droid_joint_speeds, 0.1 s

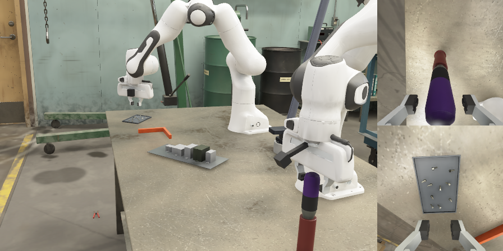R joints 10 31 -36 123 31 36 -99, 560 -617 855, -1 0 -100, -77 63 1, 30. L joints 18 -28 -77 147 -38 47 -17, 299 721 960, 0 0 -100, 19 -98 0, 64. Camera 793 1524 1346, -23 -93 -27, -97 23 1

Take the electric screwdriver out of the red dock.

[0.00, 0.00, 0.00, 0.00, 0.00, 0.00, 0.00, 0.62, 0.12, 0.08, -0.15, 0.02, 0.01, -0.12, -0.01, 0.20]
